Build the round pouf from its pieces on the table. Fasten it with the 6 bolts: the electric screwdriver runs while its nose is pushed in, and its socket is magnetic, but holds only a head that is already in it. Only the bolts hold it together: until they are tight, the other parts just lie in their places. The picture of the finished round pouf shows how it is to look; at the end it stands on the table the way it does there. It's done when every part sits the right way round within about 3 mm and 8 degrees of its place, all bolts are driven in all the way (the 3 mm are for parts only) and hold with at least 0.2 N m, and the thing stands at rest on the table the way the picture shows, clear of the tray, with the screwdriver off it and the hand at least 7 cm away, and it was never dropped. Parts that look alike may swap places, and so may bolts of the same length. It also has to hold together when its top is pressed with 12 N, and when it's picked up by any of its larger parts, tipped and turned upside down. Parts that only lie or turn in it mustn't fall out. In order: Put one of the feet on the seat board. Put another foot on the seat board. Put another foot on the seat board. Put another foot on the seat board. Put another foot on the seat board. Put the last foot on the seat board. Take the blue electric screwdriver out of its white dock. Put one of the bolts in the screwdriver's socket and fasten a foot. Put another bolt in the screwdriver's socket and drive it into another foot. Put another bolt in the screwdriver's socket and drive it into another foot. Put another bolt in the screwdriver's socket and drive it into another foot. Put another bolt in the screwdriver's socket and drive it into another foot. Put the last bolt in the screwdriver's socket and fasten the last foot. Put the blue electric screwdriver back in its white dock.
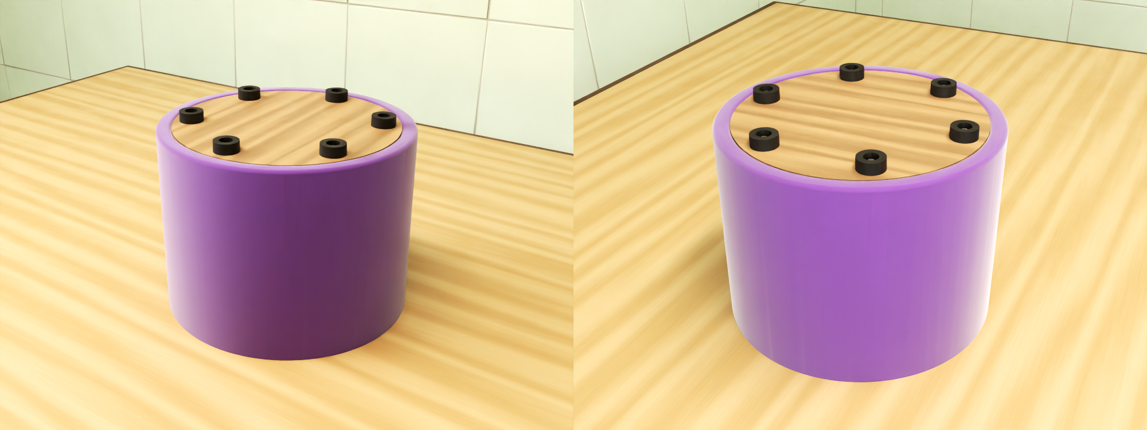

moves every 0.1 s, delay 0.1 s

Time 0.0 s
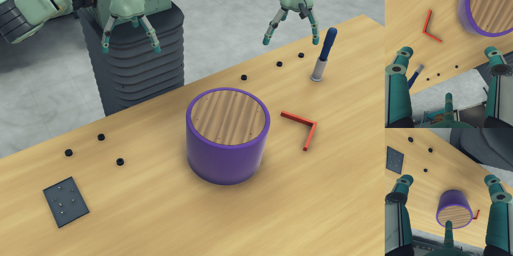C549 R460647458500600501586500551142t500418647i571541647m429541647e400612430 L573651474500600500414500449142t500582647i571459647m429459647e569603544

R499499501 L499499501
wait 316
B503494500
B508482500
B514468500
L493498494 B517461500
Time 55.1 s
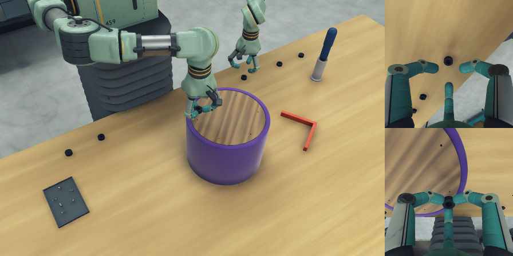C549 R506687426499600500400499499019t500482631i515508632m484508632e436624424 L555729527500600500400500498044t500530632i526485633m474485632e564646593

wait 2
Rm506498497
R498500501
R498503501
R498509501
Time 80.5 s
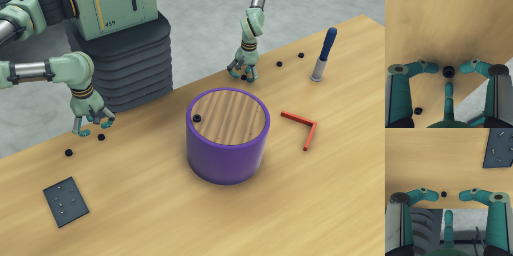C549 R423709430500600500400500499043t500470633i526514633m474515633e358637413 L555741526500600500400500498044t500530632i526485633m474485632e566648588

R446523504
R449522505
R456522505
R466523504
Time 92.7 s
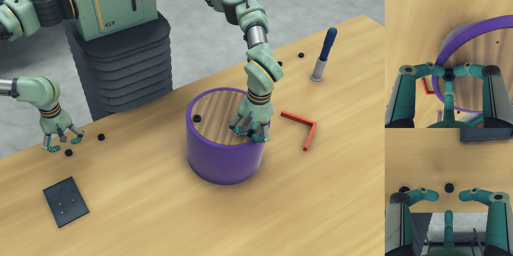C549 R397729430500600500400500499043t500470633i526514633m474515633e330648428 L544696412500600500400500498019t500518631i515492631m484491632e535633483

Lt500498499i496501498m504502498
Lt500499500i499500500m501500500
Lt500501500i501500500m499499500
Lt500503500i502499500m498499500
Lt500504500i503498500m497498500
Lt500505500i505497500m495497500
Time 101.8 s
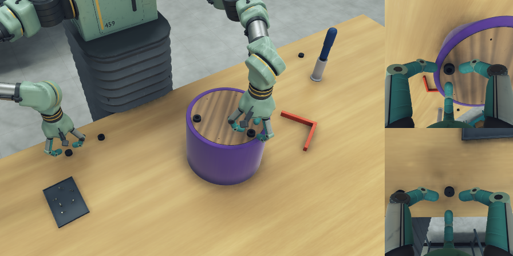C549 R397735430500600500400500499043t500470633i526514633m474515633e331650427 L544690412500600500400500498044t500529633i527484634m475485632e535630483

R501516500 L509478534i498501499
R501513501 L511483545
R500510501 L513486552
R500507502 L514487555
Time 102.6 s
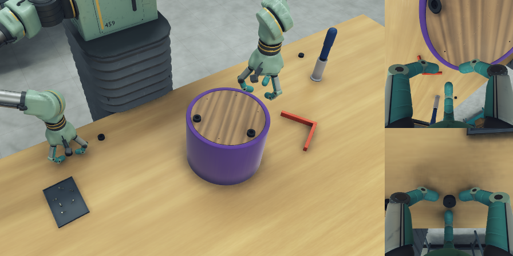C549 R397743430500600500400500499043t500470633i526514633m474515633e334654426 L553679443500600499400500498042t500529633i525485633m475485632e557619512

Rt500513500i489494500m511494500 L517490557
R500499501 L518490556
Rt500510500i490494500m511494500 L517490557
Rt500501500i499500500m505497500 L515489557
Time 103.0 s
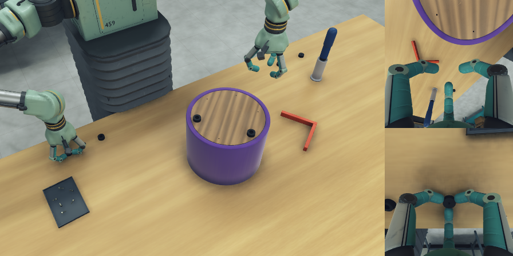C549 R397743430500600500400500499022t500482633i517510633m483510633e333654426 L559676463500600499400500498042t500529633i525485633m475485632e564617532

Rt500497499i499499499m501500499 L513489557
Rt500499497i495497496m503498496 L512490555
Rt500503497i492495495m505497496 L511491550
L509492543
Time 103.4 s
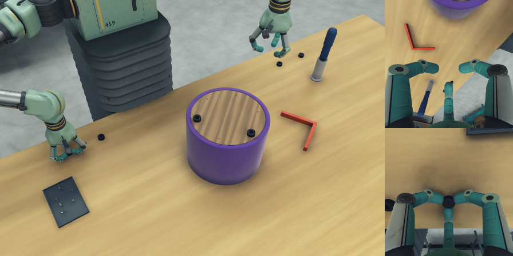C549 R397743430500600500400500499021t500480632i516509632m485508632e333654426 L564673482500600499400500498042t500529633i525485633m475485632e568618551

Ri494497497 L507494532
Ri495497497 L505496522
L503498512
hold
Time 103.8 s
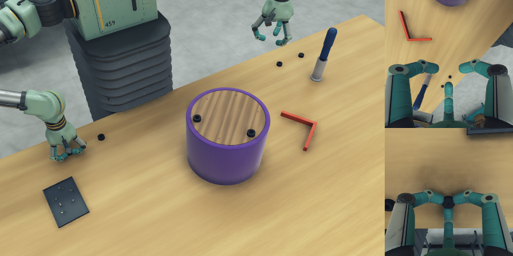C549 R397743430500600500400500499020t500481632i515509632m485508632e334654426 L567671493500600499400500498042t500529633i525485633m475485632e568619563

hold
Ri495496497
hold
hold
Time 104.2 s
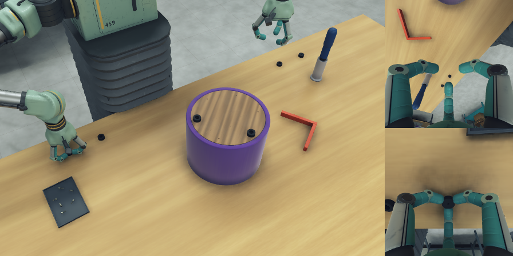C549 R397743430500600500400500499020t500481632i515508632m485508632e334654426 L567671494500600500400500498042t500529633i525485633m475485632e568620564

hold
Rm505497497
hold
R499496500
R499492500
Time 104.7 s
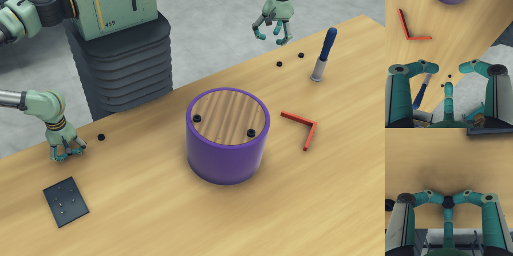C549 R397743430500600500400500499020t500481632i515508632m485507632e334654426 L567671494500600500400500498042t500529633i525485633m475485632e568620564

R501483501501500499500 L496498499499500502500
R505476502501500497500 L492497497497500504500
R512468503503500494500 L485497493494500509500
R520463504506500490500 L477496489492500514500
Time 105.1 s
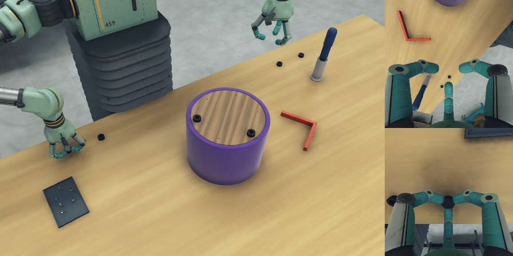C549 R398738430501600500400501499020t500481632i515508632m485507632e332652427 L566671493498600498400498498042t500529633i525485633m475485633e568620564

R528461505509500486500 L470496484489500519500
R535463507511500483500 L466495481487500522500
R539464508512500481500 L464497478485500524500
R541463508512500480500e502493498 L463497477484500525500
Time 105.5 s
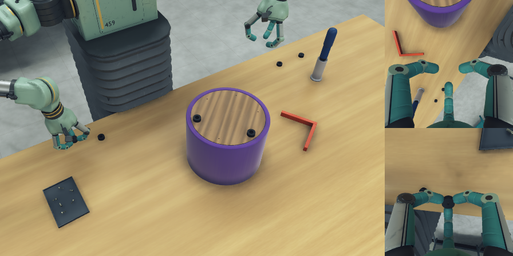C549 R405727431513599508401513500020t500481632i515508632m485507632e330649429 L558670488481598489402481499043t500529633i525485633m475485633e569624565

R543463507512500479500 L461498476484500525500
R544464506512500479500i495496496 L460497477484500525500
R545465506512500479500 L459496478485500525500
R545464507512500479500m504497497 L459495478485500526500
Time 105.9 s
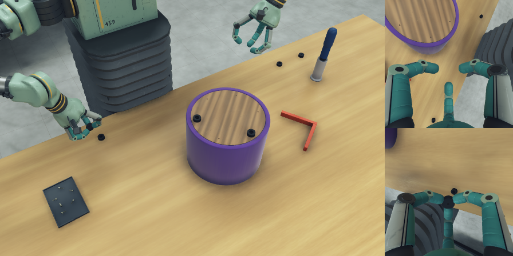C549 R423713434539589523408539504020t500481632i515508632m485507632e331647428 L542669478451582471413451507043t500529633i525485633m475485633e571631566

R544464507512500479500i495496497 L459495478484500526500
R542465507512500479500 L460497478484500526500t500501500i501500500m499500500
R541466507512500479500 L460498478484500525500
R541467508513500479500m504498498 L459500478485500525500
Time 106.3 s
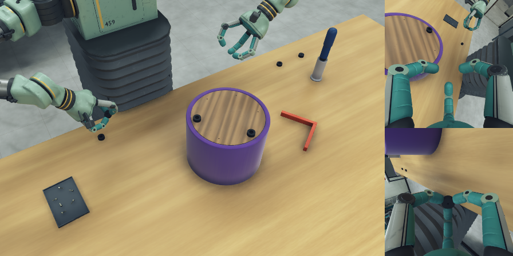C549 R439700437559573535420559511020t500481632i515508632m485507632e335649425 L527667470429557458432429518043t500529633i525485633m475485633e571639565

R543467508513500479500e521512488 L460501478485500525500
R544466507512500479500 L461501478485499525500
R544465507512500480500 L462499478486499523500
R543465508512501480500 L461498478488499520500e498535474
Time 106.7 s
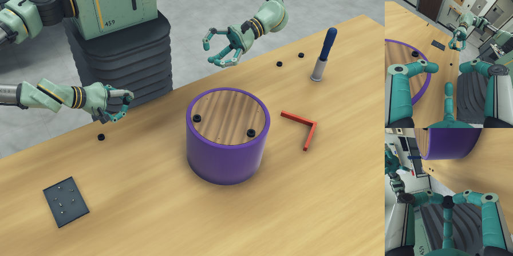C549 R453689439573553544435573520020t500481632i516508632m485507632e342652421 L515666463417529452453417530044t500530633i526485633m474485633e572649560

R542465509512501479500 L461497478491499514500
R542466509512500479500 L461497479494500509500
R540467508512500480500 L464496481497500505500
R537472507511500483500 L468498483
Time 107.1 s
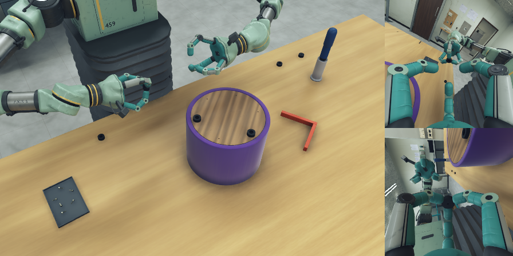C549 R471675442583523550457584533020t500481632i516507632m485507632e351662417 L499665453414503449472413542044t500530633i526485633m474485633e571660551

R529478505508501487500 L475499487
R520484504505501490500 L483499491
R510490503503501494500 L490499496
Ri495496497
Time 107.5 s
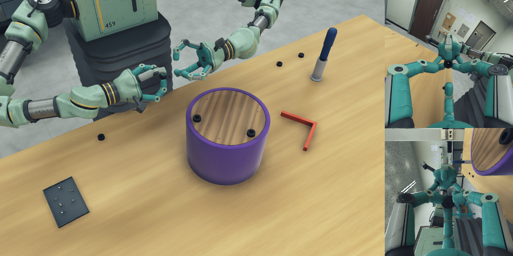C549 R482666444586503551472586542020t500481632i516507632m485507632e362671415 L490665448414500449475413543044t500530633i526485633m474485633e570663542

hold
hold
hold
hold
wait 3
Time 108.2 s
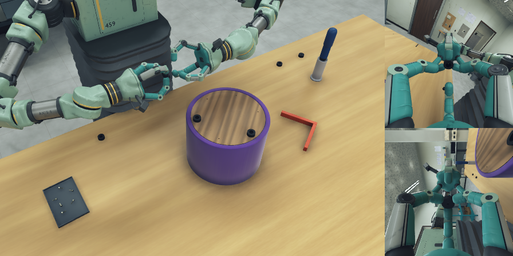C549 R483665444586500551474586543020t500481632i516507632m485507632e363673416 L489665447414500449474413543044t500530633i526485633m474485633e569663542

Rt500504498
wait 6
Rm503497498
hold
hold
L498499500
L496499499
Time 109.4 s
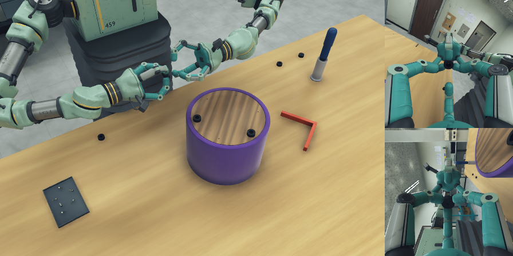C549 R483665444586500551474586543020t500481632i516507632m484506632e363673416 L489665447414500449474413543044t500530633i526485633m474485633e569663542

L492499497
L489499495
L487499493
L487498493
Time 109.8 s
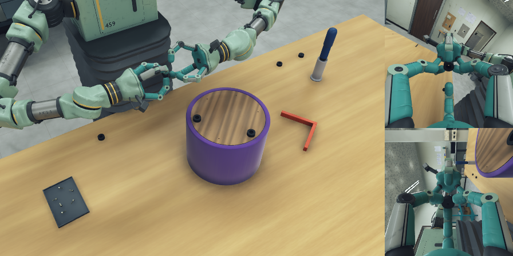C549 R483665444586500551474586543020t500481632i516507632m484506632e363673416 L487665446414500449474413542044t500530633i526485633m474485633e569663540

L488498494
Rm504498498 L490497495
L491498496
L493498497
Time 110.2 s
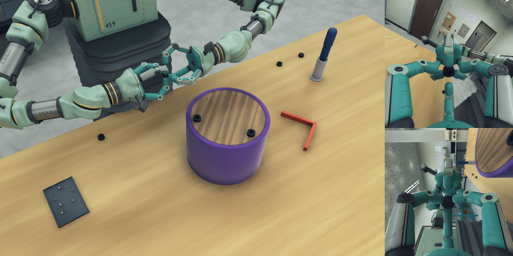C549 R483665444586500551474586543020t500481632i516507632m485506632e363673416 L483665444414500449474413542044t500530633i526485633m474485633e568663535

hold
L498499500
hold
Ri496496497 Lt500493500i494503500m505503500
Lt500487500i489506500m510506500
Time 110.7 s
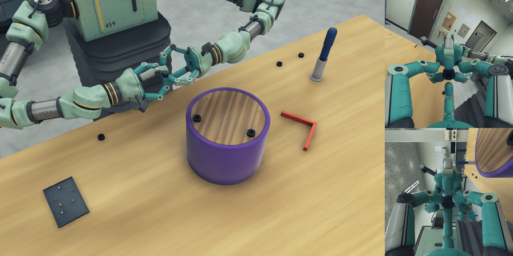C549 R483665444586500551474586543020t500481632i516507632m485507632e363673416 L482665443414500449474413543044t500530633i526485633m474485633e568663534

Lt500488500i489506500m510506500
Lt500490500i490506500m510506500
Lt500499500i495503500m505503500
Lt500503499i498501498m501501499
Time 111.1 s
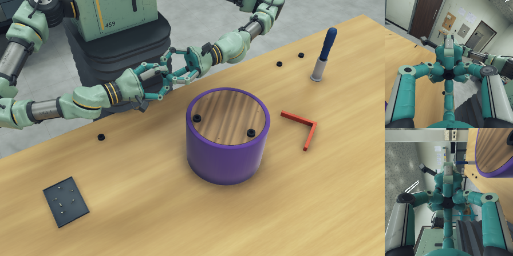C549 R483665444586500551474586543020t500481632i516507632m485507632e363673416 L482665443414500449474413543022t500518633i516490633m483490633e568663534

Lt500500497i495503495m504502496
Lt500497496i493504494m506503495
hold
Lt500497498
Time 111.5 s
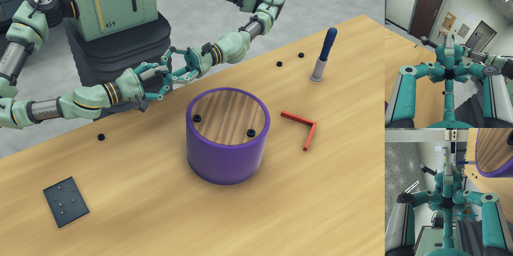C549 R483665444586500551474586543020t500481632i516507632m485507632e363673416 L482665443414500449474413543020t500519632i515492633m484492632e568663534

Rt500504497 Li494503497
hold
hold
Li494504496
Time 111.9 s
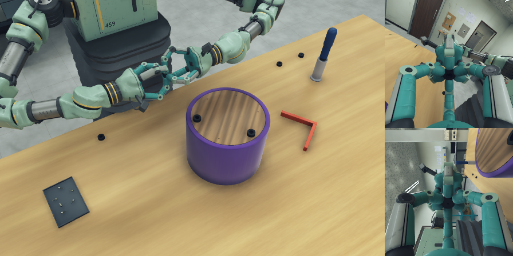C549 R483665444586500551474586543020t500481632i516507632m485507632e363673416 L481665442414500449474413543020t500519632i515492632m485492632e568664533

Rt500504498 Lt500498499m505503497
hold
hold
Ri496497498m503497498
Rt500501499i498499499m501499499
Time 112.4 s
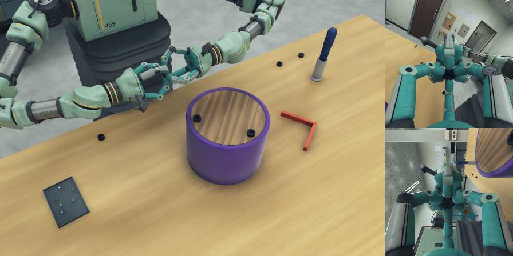C549 R483665444586500551474586543020t500480632i516507632m485507632e363673416 L481665442414500449474413543020t500519632i515492632m485492632e568663533

Rt500499500i501500500m500501500
Rt500498500i502501500m499501500
Rt500497500i503501500m498502500 L499499501
Rt500496500i504502500m497502500
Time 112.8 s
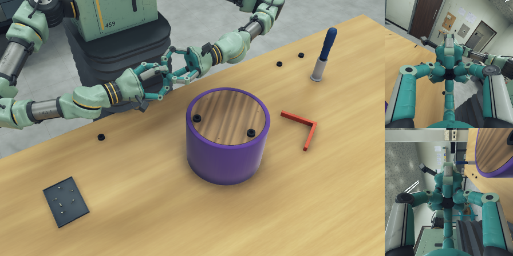C549 R483665444586500551474586543022t500479632i516508632m484507632e363673416 L482665443414500449474413543020t500519632i515492632m485492632e568663534

Rt500491501i509506500m490506500
Rt500493500m492506500 Lm505503497
Rt500496500
Ri502502500 Li495504497
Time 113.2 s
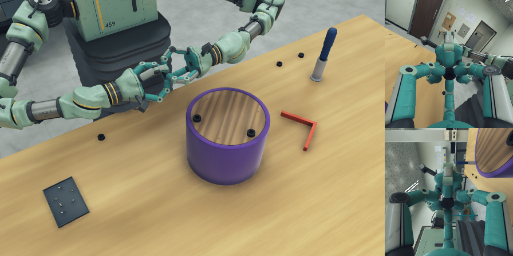C549 R483665444586500551474586543040t500471632i524512632m476512632e363673416 L481665443414500449474413543020t500519632i515492632m484492632e568664533

hold
Ri500501500
hold
R497499501
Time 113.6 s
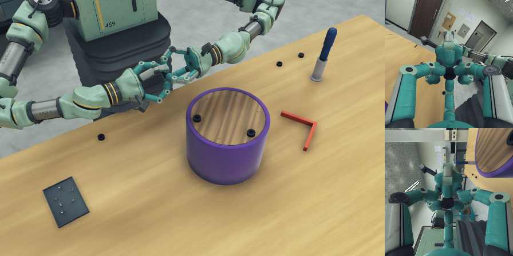C549 R483665444586500551474586543044t500470632i526514632m474514632e363673416 L481665442414500449474413543020t500519632i515493632m485493632e568664533

R494499499
R486499494 L502499501500500498500
R477498489 L506499500502500496500e502484499
R470498483499500501500 L514500499505500491500
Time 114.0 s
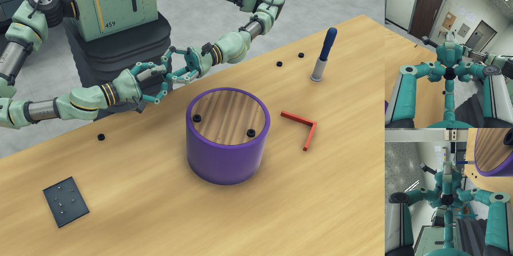C549 R481665443586500551474586543044t500470632i526515632m474515632e361673416 L482665442414501449473413542020t500519632i515493632m485493632e568663533

R465499479498499503500 L523501498508500487500m505503497
R464500479495499507500 L532504498511500482500
R464501481493500512500 L539505497513500478500
R467500483489500518500 L542505496514500476500
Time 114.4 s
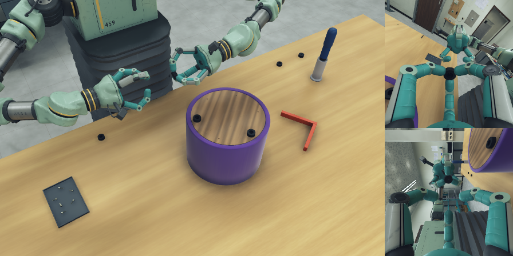C549 R469666436586507551470586540044t500470632i526515632m474515632e351670419 L490667442416520450460415534020t500520632i515493632m485493632e570650534

R470499483487500522500 L543504495514500475500
R472498482486499524500 L542504495515500475500e489445488
R472499482485500525500e495459498 L542504495515500475500
R471500483485500525500 L542505495515499475500
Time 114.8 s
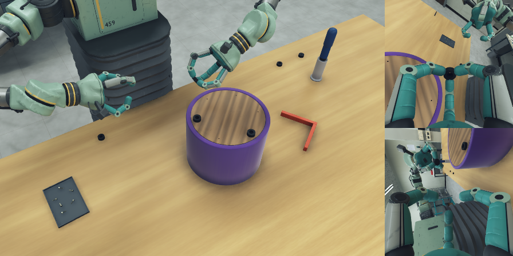C549 R458667429580536548448581527044t500470632i526515632m474515632e344656420 L506670440426552456436426520020t500520632i515493632m485493632e568630533

R471500483485500525500 L543506495515500474500
R471501484485500525500 L542508495515500474500
R472501484485500525500 L542508495515500475500
R472500485485500525500 L542508495514500475500
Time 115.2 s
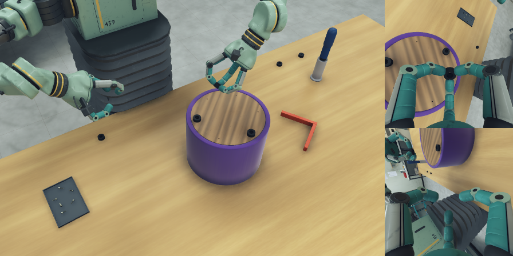C549 R448668423567562540428568516044t500470632i526515632m474515632e342644420 L520673438444576467418443510020t500520632i515493632m485493632e562615527

R473500485485500525500 L543507495514500475500m504503497e478487468
R474500485485500525500e514471497 L542507495515500475500e480495466
R474501485485500525500 L541507495515500475500e481502465
R474500484485499525500 L538508496514500477500i495503497
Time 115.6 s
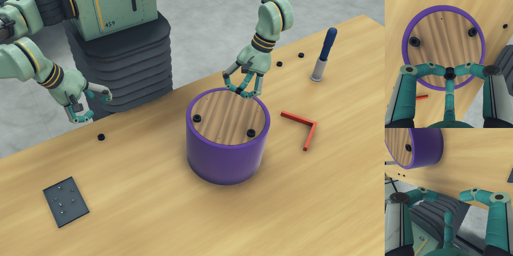C549 R438670417545585527411545506044t500470632i526515632m474515632e345635419 L536677436469593482405469502020t500520632i515493632m484493631e555608517

R474501484485499525500 L534512498512500479500e484507469
R476501485486499524500 L525516499509500484500
R478500487487500522500 L517518499507500488500e494516480
R483499491490500517500 L509516499
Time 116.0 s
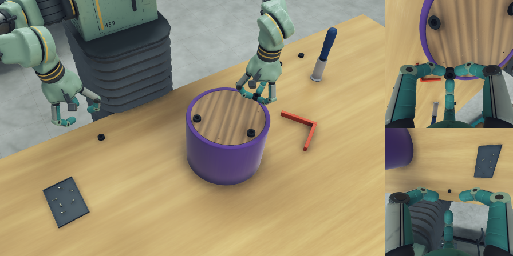C549 R427671410514599509401514499044t500470632i526515632m474515632e350625419 L550682435496600497400496499020t500520632i515493632m484493631e550609507

R488499495492500512500 L503512500
R493500498 L500507501t500496498e501511495
R497499500
hold
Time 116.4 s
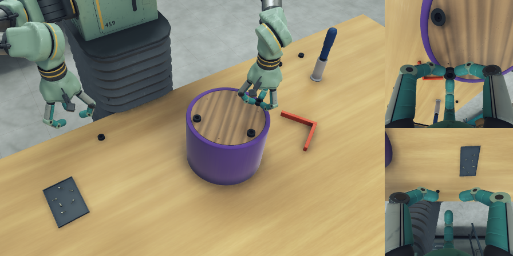C549 R422671407500600500400500499044t500470632i526515632m474515632e353620419 L551686435500600500400500499020t500520632i515493632m484493631e550613504

hold
hold
hold
hold
Li496503497
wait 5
L500502501
L501506500
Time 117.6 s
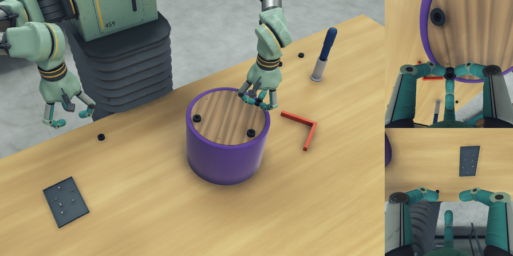C549 R422671407500600500400500499044t500470632i526515632m474515632e353620419 L551686435500600500400500499020t500520632i515494632m484493631e550614505

L502511500
L503515501
L502516501
L501514501
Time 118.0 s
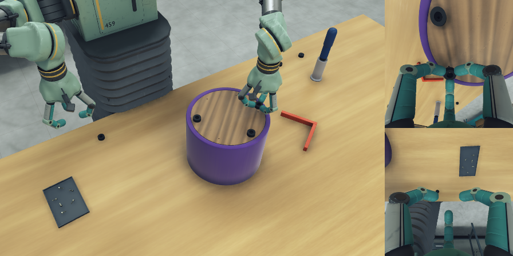C549 R422671407500600500400500499044t500470632i526515632m474515632e353620419 L552690434500600500400500499020t500520632i515494632m484493631e550616504

L500510501
L500507502
L500504502
hold
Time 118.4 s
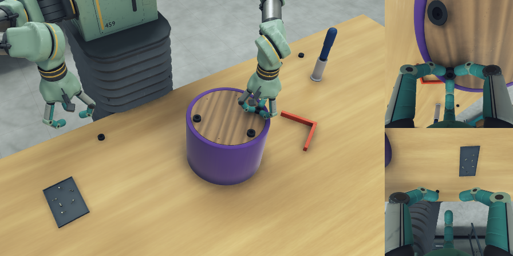C549 R422671407500600500400500499044t500470632i526515632m474515632e353620419 L552694434500600500400500499020t500520632i515494632m484493631e551619503

L500500501
hold
Li496503498
hold
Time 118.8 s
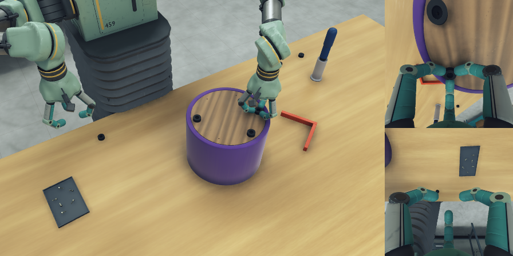C549 R422671407500600500400500499044t500470632i526515632m474515632e353620419 L553695434500600500400500499020t500520632i515494632m484493631e551619503

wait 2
Lm503503498
Lt500499499i499501499m501501499
Lt500501500i501500500m499500500
Lt500502500i502499500m499499500
Lt500503500i503498500m498498500
Lt500504500i504498500m497498500
Lt500508500i508494500m492494500
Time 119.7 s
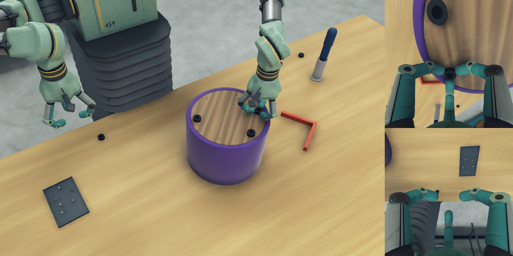C549 R422671407500600500400500499044t500470632i526515632m474515632e353620419 L553695434500600500400500499025t500523632i518492632m482492632e551619503

Lt500506501m493495501
Lm495496501
Li502497501m498498501
Lt500503501
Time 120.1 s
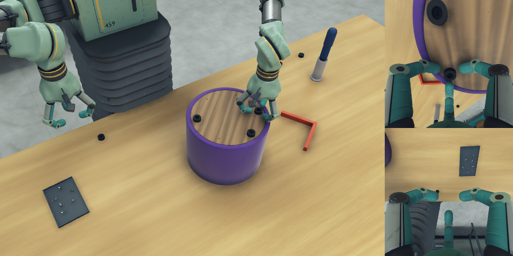C549 R422671407500600500400500499044t500470632i526515632m474515632e353620419 L552695434500600500400500499040t500529633i524487632m476487632e551619503

Lt500501500i497501499m503500499
Lt500498499i494503497m506502497
L500495502t500497499i494503497m506503497
L500499502t500499500i503498502m497498502
Li505497502
